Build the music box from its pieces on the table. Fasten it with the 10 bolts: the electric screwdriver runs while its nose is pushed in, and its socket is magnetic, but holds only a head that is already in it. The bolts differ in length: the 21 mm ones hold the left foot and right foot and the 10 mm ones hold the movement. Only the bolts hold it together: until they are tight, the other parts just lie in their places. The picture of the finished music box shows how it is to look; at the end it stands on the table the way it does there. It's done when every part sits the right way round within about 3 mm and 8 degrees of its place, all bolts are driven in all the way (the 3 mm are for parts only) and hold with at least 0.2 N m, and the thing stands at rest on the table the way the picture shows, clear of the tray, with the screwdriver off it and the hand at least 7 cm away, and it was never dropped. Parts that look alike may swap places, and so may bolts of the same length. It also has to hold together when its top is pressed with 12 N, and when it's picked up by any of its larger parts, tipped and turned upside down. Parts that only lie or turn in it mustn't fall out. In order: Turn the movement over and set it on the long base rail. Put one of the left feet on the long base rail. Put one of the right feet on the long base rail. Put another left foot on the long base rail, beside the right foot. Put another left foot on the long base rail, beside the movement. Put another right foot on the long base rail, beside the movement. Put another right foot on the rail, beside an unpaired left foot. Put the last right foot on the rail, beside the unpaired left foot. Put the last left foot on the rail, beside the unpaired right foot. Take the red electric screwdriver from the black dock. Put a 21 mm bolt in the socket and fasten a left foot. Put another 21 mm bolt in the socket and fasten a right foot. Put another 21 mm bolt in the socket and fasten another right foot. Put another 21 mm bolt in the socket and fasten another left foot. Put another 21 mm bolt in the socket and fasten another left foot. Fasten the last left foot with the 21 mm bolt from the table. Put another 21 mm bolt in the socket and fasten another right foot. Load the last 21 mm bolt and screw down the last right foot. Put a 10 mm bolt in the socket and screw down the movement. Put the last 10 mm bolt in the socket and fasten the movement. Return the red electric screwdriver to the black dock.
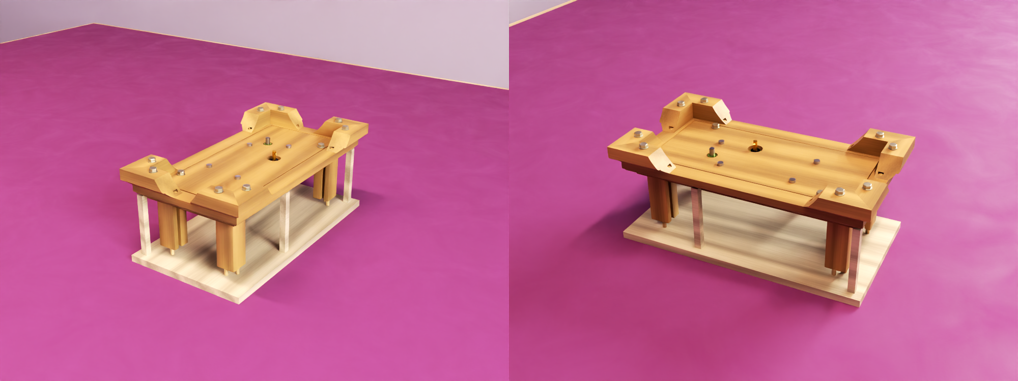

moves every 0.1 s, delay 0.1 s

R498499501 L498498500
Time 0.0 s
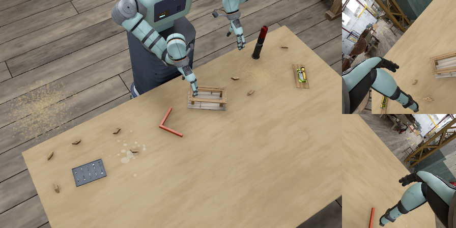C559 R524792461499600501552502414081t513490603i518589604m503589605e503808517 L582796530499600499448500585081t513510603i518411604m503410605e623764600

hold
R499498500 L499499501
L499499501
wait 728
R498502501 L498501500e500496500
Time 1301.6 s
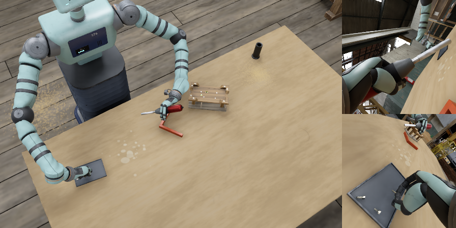C559 R404868386499600499590501543000t515534590i516545591m506538554e344803430 L495847450478559423543577547000t512465602i517461603m504466601e513825566

R517490534499492499500
R521491542499489498500
R522493546499488497500e496499500
R523494547499488497500
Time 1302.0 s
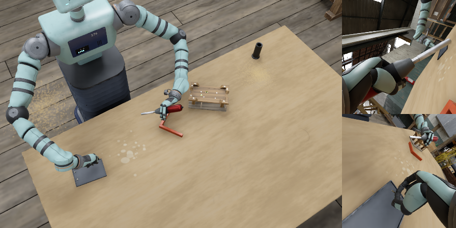C559 R412865401501600497584501555000t515534590i516545591m506538554e339802430 L495847450478559422544577547000t512465602i517461603m504466601e513825566

R523495546499487497500
R523496546499485497500
R523496546499485497500 Lt503480491
R523496546499485497500
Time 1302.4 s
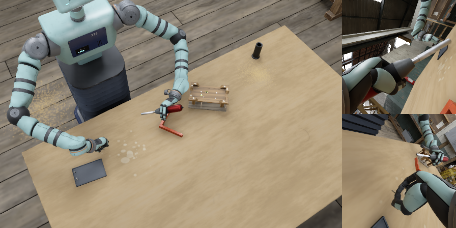C559 R423863420506600495571499571000t515534590i516545591m506538554e340802430 L495847450478559422544577547000t512465602i517461603m504466601e513825566

R522498545498485497500e519505500
R522499545498484496500 L499498501
R523499545499483496500
R525499544498483496500
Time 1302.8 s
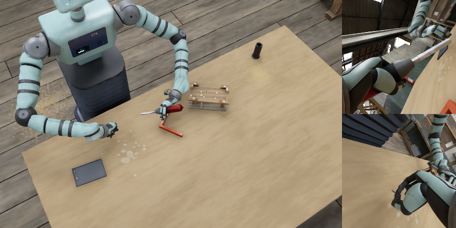C559 R434863440512599494552499586000t515534590i516545591m506538554e347805430 L495847450478559422544577547000t512465602i517461603m504466601e513825566

R526499543498483496500
R528498539498483497500
R529497534498483496500
R528498527498484496500
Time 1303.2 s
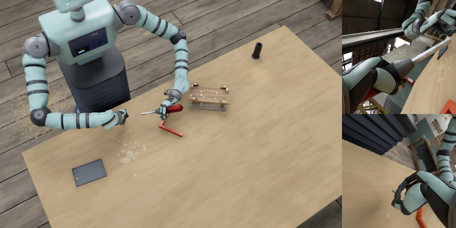C559 R447863457518598495527500596000t515534590i516545591m506538554e362809433 L495847450479559422544577547000t512465602i517461603m504466601e513825566

R526498518498486497500
R522497509498490498500
R516495503499495498500
R512494499
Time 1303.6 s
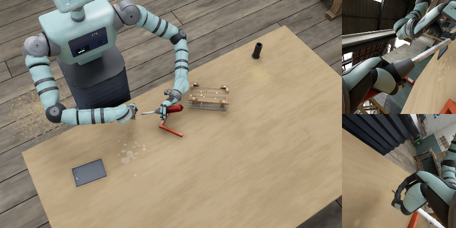C559 R459863464523597497509502600000t515534590i516545591m506538554e377809437 L495847450478559422544577547000t512465602i517461603m504466601e513825566

R510493499
R507494500t500502499
R503496500
hold
